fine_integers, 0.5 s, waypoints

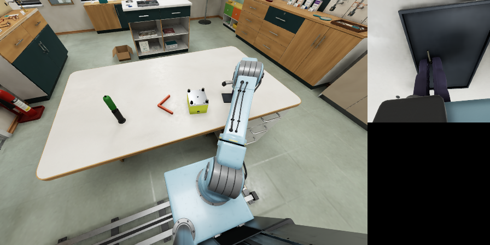R 578 -406 776, 1 2 -100, -98 19 0, 6. Base. Camera 9 163 1408, 55 -17 -81, -30 -95 0
57752,-40557,77561,-19883,24070,203,604,0,0,0

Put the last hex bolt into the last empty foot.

57706,-40439,78862,-19882,24067,197,0,-1,31,0
